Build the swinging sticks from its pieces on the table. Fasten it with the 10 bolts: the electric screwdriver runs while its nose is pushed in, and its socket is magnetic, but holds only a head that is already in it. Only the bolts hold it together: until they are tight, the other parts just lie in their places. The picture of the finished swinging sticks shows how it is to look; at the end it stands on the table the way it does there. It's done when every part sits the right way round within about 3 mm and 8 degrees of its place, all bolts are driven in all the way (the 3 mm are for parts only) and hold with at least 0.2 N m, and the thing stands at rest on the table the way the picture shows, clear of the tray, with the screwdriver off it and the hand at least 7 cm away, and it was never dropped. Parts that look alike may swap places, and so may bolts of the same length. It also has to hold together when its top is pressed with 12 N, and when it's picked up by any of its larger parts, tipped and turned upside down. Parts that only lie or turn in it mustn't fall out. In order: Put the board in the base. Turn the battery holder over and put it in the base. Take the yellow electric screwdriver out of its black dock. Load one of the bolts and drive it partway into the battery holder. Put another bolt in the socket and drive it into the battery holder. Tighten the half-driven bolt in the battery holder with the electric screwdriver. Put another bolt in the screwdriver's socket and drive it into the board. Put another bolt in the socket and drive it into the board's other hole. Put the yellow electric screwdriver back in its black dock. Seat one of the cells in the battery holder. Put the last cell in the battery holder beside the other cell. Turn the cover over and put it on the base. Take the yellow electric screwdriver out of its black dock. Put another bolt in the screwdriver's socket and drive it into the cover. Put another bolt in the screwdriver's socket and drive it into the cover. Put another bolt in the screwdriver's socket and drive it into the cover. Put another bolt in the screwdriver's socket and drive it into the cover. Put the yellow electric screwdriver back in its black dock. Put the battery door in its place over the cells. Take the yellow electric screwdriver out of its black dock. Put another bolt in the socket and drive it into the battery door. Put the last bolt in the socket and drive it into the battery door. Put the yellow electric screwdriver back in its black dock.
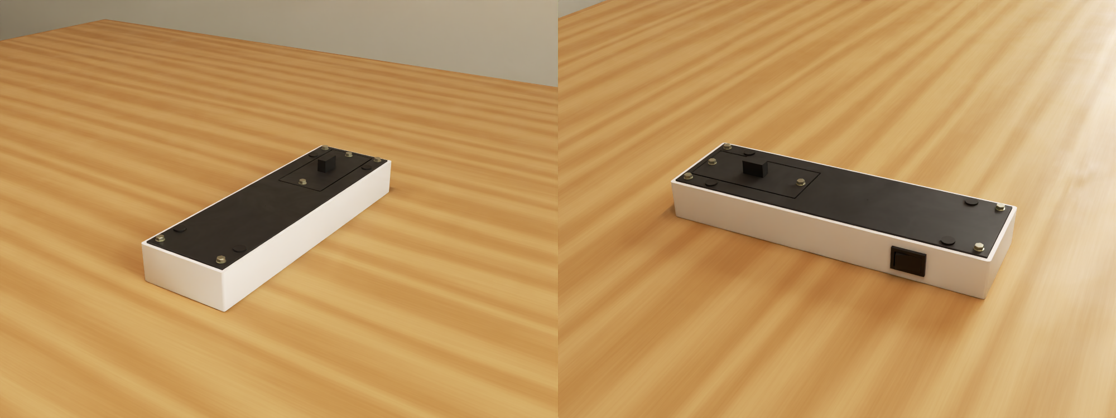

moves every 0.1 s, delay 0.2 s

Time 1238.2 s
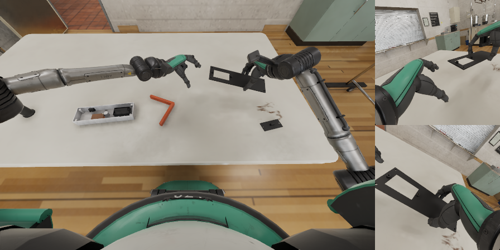C561 R561593356483597519515484597065t515507624i523587625m506587625r490543556l478542551e604581254 L506594365564577508459543420081t516497626i524402626m506401625r491460563l479461557e404543292 E500552

R475481491509491515500 L475484484497498481500t500498499r500500497l500500498
R475482490508492515500 L473483483497498481500i500502500m500501500l500500498
R476483490508492515500e499505487 L472481482497499481500t500498500i500503500m500502501r499499497l500499498
R476484491508491515500 L472482480497500482500i500503499m500503500l500499498
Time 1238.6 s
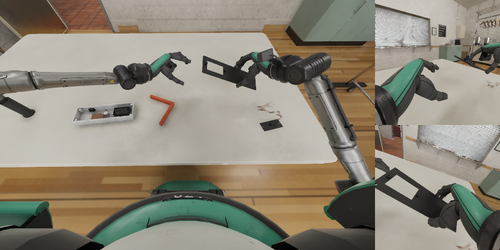C561 R552585354464589527508474596065t515507624i523587625m506587625r490543556l478542551e604583248 L497587361579561509472548417075t516493626i524403627m506404625r491460560l479460555e395537286 E500552

R476486491507491515500m500489498 L472482478498500482500t499511498i500497498m500499500r500500505l500501504
R476487491506491516500 L471482476499501482500
R475489491506491516500 L470483475499501482500
R475491492506491516500 L470482473499502482500r500500502l500500502
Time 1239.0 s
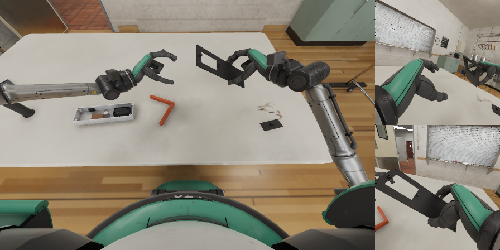C561 R541578350443577530503465594065t515507624i523587625m506587625r490543556l478542551e603585243 L486579353591540508486550415072t515494626i523407626m506406626r490460559l478460553e387536276 E500552

R475493492505491516500 L470482471499503482500r500500502l500500502
R475494492505492517500 L473482471499504484500
R475494492505492517500 L476485474499504486500r500500502
R475496491504491517500 L482488480500503489500l500500501
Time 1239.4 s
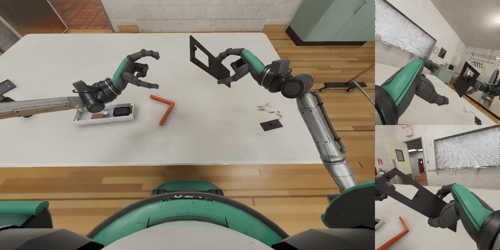C561 R529573346423557527500457590065t515507624i523587625m506587625r490543556l478542551e600588240 L473569341599513506498551414085t515503624i523403625m506404626r491460564l478461558e379536265 E500552

R475497492503491516500 L488493486500503493500
R475499493502491517500 L494496492500502496500
R475500493502492517500
R475502493502492517500
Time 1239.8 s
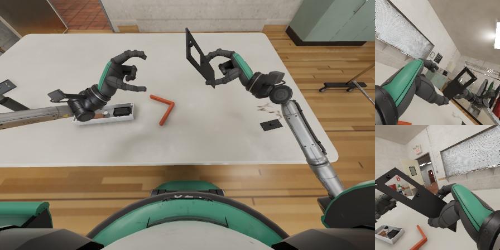C561 R519571343410539521500452588065t515507624i523587625m506587625r490543556l478542551e596591239 L466565334600500502502550414085t515504624i523403625m506404626r491460566l478461559e376536257 E500552

R474503493502491517500
R475503493501491516500
R478503494500493514500
R483503495500495511500
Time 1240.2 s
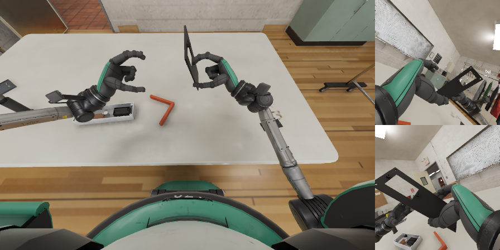C561 R507571340401513509501450586065t515507624i523587625m506587625r490543556l478542551e582598238 L466565333600499502502550413085t515504624i523403625m506404626r491460566l478461560e376536256 E500552

R488502496500496507500 L500499500
R494501498500497504500
R498500499
hold
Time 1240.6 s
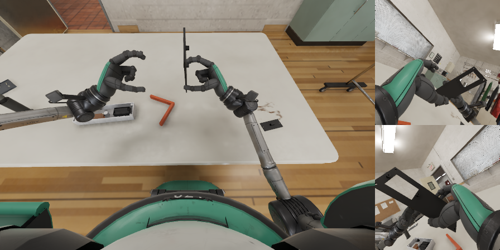C561 R501571338400499502502450586065t515507624i523587625m506587625r490543556l478542551e570602238 L466564333600499502502550413085t515504624i523403625m506404626r491460566l478461560e376536256 E500552

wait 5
R500499500
hold
hold
Rt502522498
hold
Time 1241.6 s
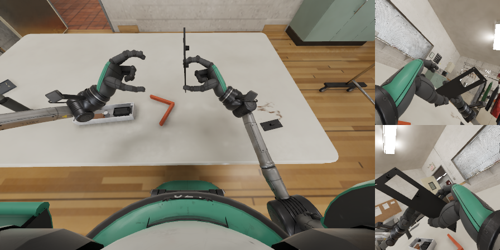C561 R501571338400499501502450586065t515507624i523587625m506587625r490543556l478542551e569602238 L465564333600499502502550413085t515504624i523403625m506404626r491460566l478461560e376536256 E500552

L502500500
L506500500
L513500500
Rt501522498 L521499500
L529499500
L536500500e510503522
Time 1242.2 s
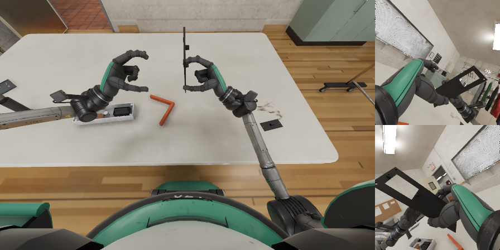C561 R501571338400499501502450586065t516507624i523587625m506587625r490543556l478542551e569602238 L469564333600499502502550414085t515504624i523403625m506404626r491460566l478461560e376537258 E500552

L537499501
L534500501
L526500500
L517499499
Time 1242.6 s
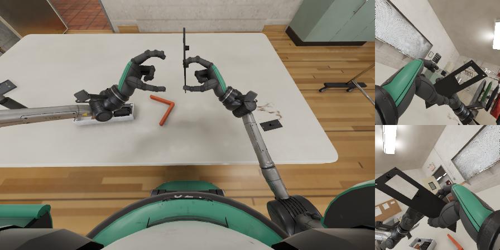C561 R501571338400499501502450586065t516507624i523587625m506587625r490543556l478542551e569602238 L483564333600499501502550414085t515504624i523403625m506404626r491460566l478461560e380538266 E500552

L509499499
L504500500
hold
hold
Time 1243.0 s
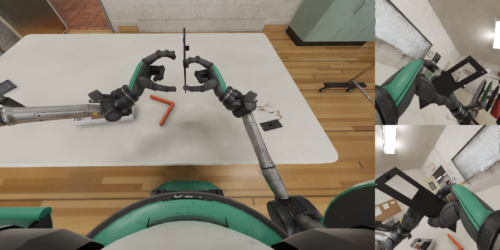C561 R501571338400499501502450586065t516507624i523587625m506587625r490543556l478542551e569602238 L489564333600499501502550413085t515504624i523403625m506404626r491460566l478461560e383540270 E500552

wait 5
Rt500522498
hold
hold
Rt501522498
hold
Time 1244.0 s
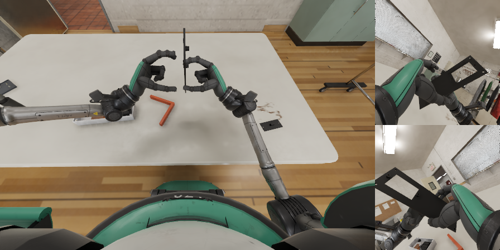C561 R501571338400499501502450586065t515507624i523587625m506587625r490543556l478542551e569602238 L489565333600499502502550413085t515504624i523403625m506404626r491460566l478461560e383540270 E500552

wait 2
Rt502522498
hold
L501499500
L502499500
L505499500500500501500
L508499500
L511499501
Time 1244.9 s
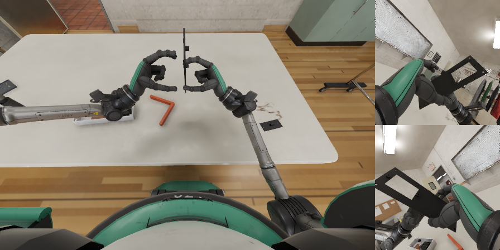C561 R501571338400499501502450586065t515507624i523587625m506587625r490543556l478542551e569602238 L490564333600499501502550413085t515504624i523403625m506404626r491460566l478461560e383540271 E500552

L512499501
L512499501499500500500
L511498501
L508499500e504499507
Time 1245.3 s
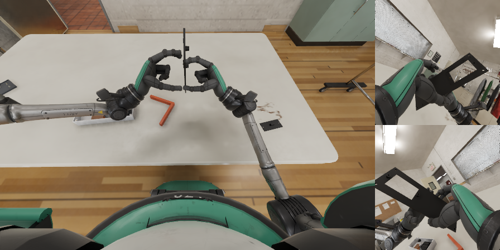C561 R501571338400499501502450586065t515507624i523587625m506587625r490543556l478542551e569602238 L494564334600500501501550413085t515504624i523403625m506404626r491460566l478461560e385541273 E500552

L505499500
L503500500
L501499500
hold
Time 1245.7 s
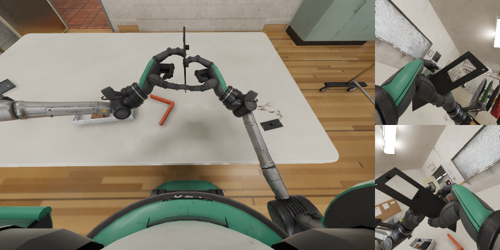C561 R501571338400499501502450587065t515507624i523587625m506587625r490543556l478542551e569602238 L497563334600500501501549413085t515504624i523403625m506404626r491460566l478461560e386540275 E500552

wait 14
Lt500496500i500505500m500503500
Lt500491500i500510500m500508500
Lt500488500i500513500m500512500
Lt500492500i500501500m500507500
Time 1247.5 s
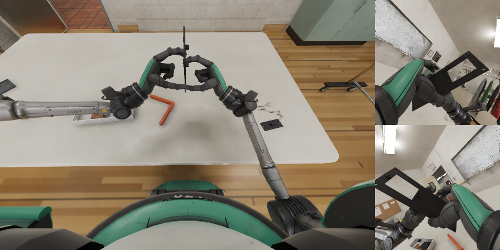C561 R501571338400499501502450586065t515507624i523587625m506587625r490543556l478542551e569602238 L497563334600500501501549413084t515503624i523404625m506404626r491460566l478461560e386540275 E500552

Li500502500m500501499r499500499l501500499
Li500502500r500500498l501500497
Lt500495500i500505500m500502499r500500497
Lr500500497
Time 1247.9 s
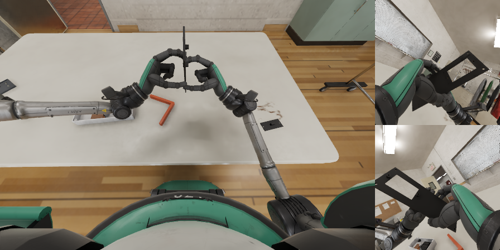C561 R501571338400499501502450586065t515507624i523587625m506587625r490543556l478542551e569602238 L497563334600500501501549413068t515495624i523411625m506412625r490460566l479461559e386540275 E500552

Lm500502500l500499498
Li500503500r500499498
hold
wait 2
Lt501488500i500506500m500505500
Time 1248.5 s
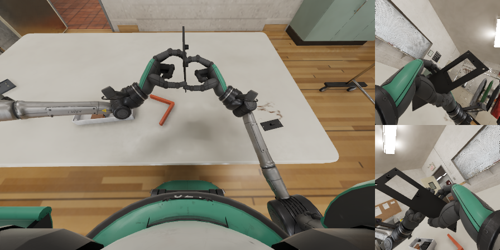C561 R501571338400499501502450586065t515507624i523587625m506587625r490543556l478542551e569602238 L497563334600500501501549413066t515494624i524413625m506413625r490459561l479460555e386540275 E500552

Lt501479499i499511500m500510499r499499498l500500499
Lt502472497i499514500m500513499l500500498
Lr500500497
Lt501472496i499515499m500513498r500499497l500499498
Ll500499498
hold
Lr500499499l500499499
Rt501518499i499491500m500491499 Lr500499499
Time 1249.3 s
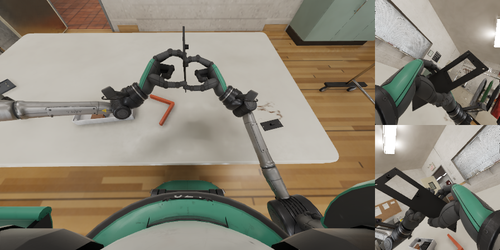C561 R501571338400499501502450586065t515507624i523587625m506587625r490543556l478542551e569602238 L497563334600500501501549413065t515493624i524414625m506413625r490458557l478459552e386540275 E500552

Rt500507500i500497500m500497500
Rt500499500i500501500m500501500
Rt500499500i500501500m500501500
Rt500498500i500502500m500502500 Lt502472497
Rt500498500i500502500m500502500
Rt500495500i500505500m500505500r500500501l500500501
Rt500493500i500507500m500507500r500498504l500498503
Rr500499503l501498505
Rr500498506l500499503
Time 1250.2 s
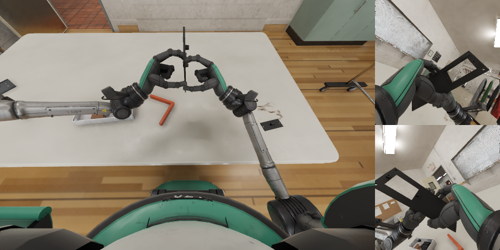C561 R501571338400499501502450586073t515503624i523591625m506591625r490543556l478542551e569602238 L497563334600500501501549413065t515493624i524414625m506414625r490457556l478458551e386540275 E500552

Rr500499505l501498503
Rr500500504l501499503
Rr500500502l501499504
Rr500500502l500500502
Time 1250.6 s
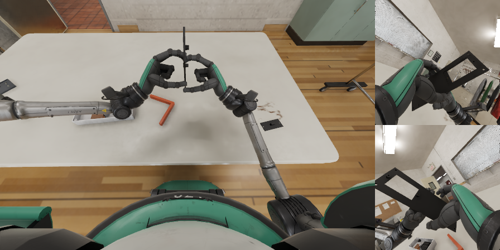C561 R501571338400499501502450586085t515497624i523596625m506596625r490540562l478540555e569602238 L497563334600500501501549413065t515493624i524414625m506414625r490457556l478458551e386540275 E500552

Rl500500502
hold
Rr500500501
R501500500
R505500500
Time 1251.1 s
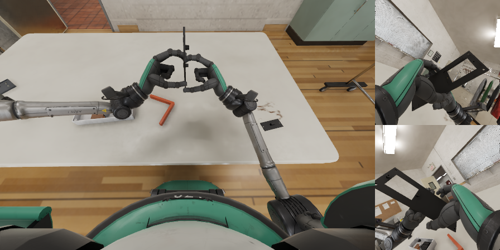C561 R501571338400499501502450586085t515497624i523596625m506596625r490540565l479539560e569602238 L497563334600500501501549413065t515493624i524414625m506414625r490457556l478458551e386540275 E500552

R510500500
R517500499
R525500499
R532500499
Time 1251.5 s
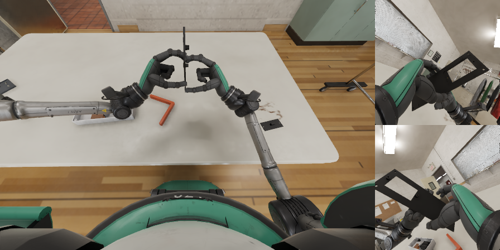C561 R503571338400499501502450586085t515497624i523596625m506596625r490540566l479539560e570602238 L497563334600500501501549413065t515493624i524414625m506414625r490457556l478458551e386540275 E500552

R535500500
R533500500
R527500500
R519500500
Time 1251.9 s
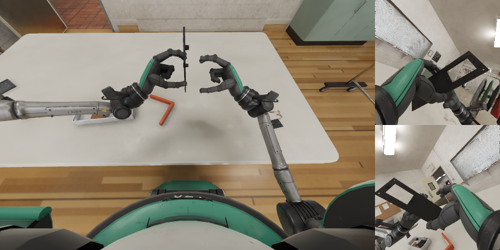C561 R516571337400499501502450586085t515497624i523596625m506596625r490540566l479539560e574601236 L497563334600500501501549413065t515493624i524414625m506414625r490457556l478458551e386540275 E500552

R512500500
hold
hold
Lt503471496
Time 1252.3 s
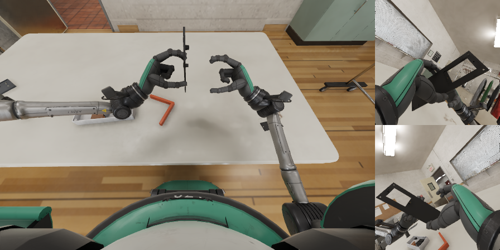C561 R523571337400499501502450586085t515497624i523596625m506596625r490540566l479539560e577601235 L497563334600500501501549413065t515493624i524414625m506414625r490457556l478458551e386540275 E500552

R500499500
hold
hold
Lt502472497
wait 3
Lm500512499
hold
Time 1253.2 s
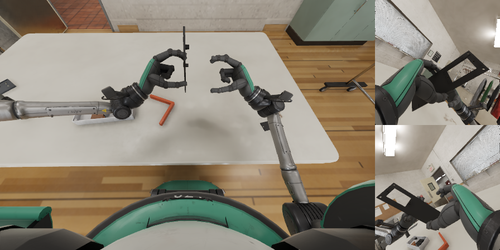C561 R523571337400499501502450586085t515497624i523596625m506596625r490540566l479539560e577601235 L497563334600500501501549413065t515494624i524414625m506414625r490457556l478458551e386540275 E500552

hold
hold
hold
hold
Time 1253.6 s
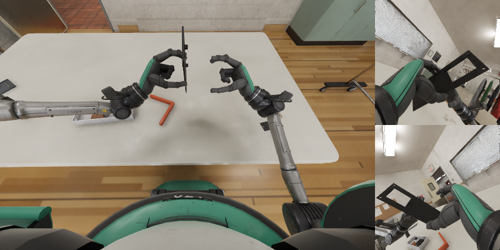C561 R523571337400499501502450586085t515497624i523596625m506596625r490540566l479539560e577601235 L497563334600500501501549413065t515494624i524414625m506414626r490457556l478458551e386540275 E500552

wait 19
Lt501471496
hold
hold
hold
Lt503472497
hold
hold
hold
hold
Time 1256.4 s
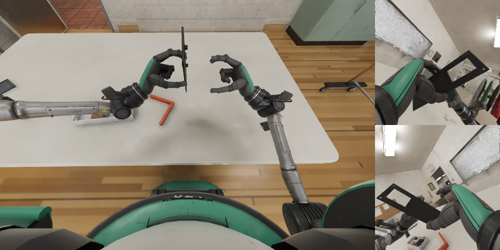C561 R523571337400499501502450586085t515497624i523596625m506596625r490540566l479539560e577601235 L497563334600500501501549413065t515493624i524414625m506414626r490457556l478458551e386540275 E500552

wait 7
R502500500 L499500501
R507500500e505497500 L497500505500499500500
R514499502500500499500 L492501512500498501500
R522497504500500496500 L486502522500497501500
R528495508500499492500 L479503529500496502500
R532491511501499488500 L474504535500494502500
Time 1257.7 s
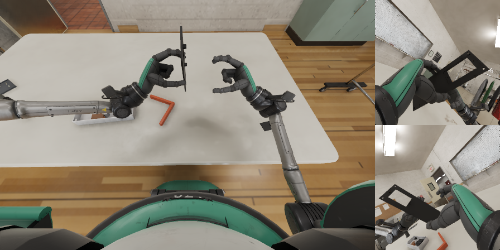C561 R526571338400499501502450586085t515497624i523596625m506596625r490540566l479539560e579600235 L496564336600500503502549413065t515493624i524414625m506414626r490457556l478458551e387540275 E500552

R533489513501498485500 L471505537500493504500
R532487514500498483500 L470506536499493505500
R531487513500498482500 L468507533499493507500
R530486510501498482500 L465509530499492508500e497492498
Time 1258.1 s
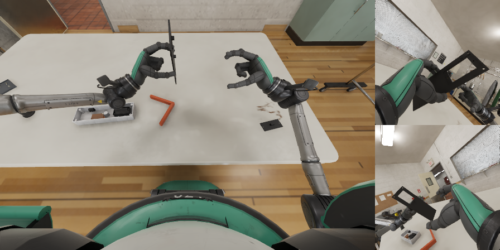C561 R538569342401514500493450586085t515497624i523596625m506596625r490540566l479539560e589595240 L486566350599503510507549413065t515493624i524414625m506414626r490457556l478458551e386540276 E500552

R530486507501498482500e531470515 L463510526498492510500
R529486505501498481500 L462511522497492512500
R528486503501498481500 L462511517497492514500
R528487501501498482500 L462513511496492516500
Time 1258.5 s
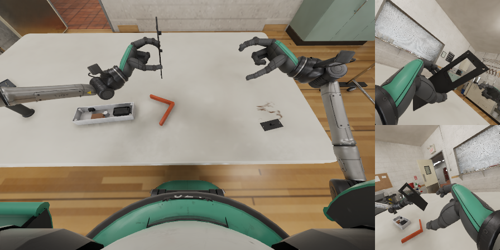C561 R551565346408538497478453586085t515497624i523596625m506596625r490540566l479539560e602584247 L473570362597515519510549413065t515493624i524414625m506414626r490457556l478458551e385537275 E500552

R528487499501498482500 L464512506495492516500
R528486496501498482500 L466512501495492517500
R527486494502498481500 L468513497494493517500
R526486492502498482500 L469512494494494517500
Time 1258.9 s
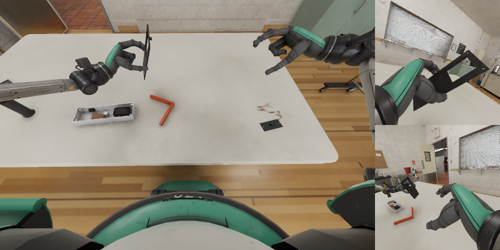C561 R563561346420560495464460584085t515497624i523597625m506596625r490540566l479539560e612573251 L457576369589535528510546412065t515493624i524414625m506414626r490457556l478458551e382534269 E500552

R526487490502497482500 L470512491493494517500
R526488487502497482500 L472513488493494517500
R526488485502498481500 L473513485492494517500
R525488482502498481500 L475513483492494517500
